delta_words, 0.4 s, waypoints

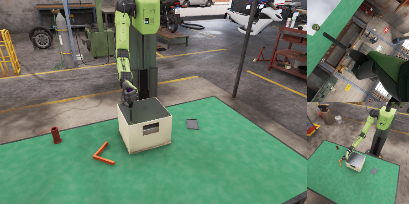R -142 483 845, -44 6 -90, 90 4 -44, 0, tips 35 64 102, 21 38 67, 5 37 66, -10 34 60. Base. Camera 846, 0 49 87, 100 -1 0

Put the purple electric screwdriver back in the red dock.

R left 15 up 15 near 3 tipnear 1 cw 1 tipright 1t499501499i500508491m501508495r500510493 B500500500
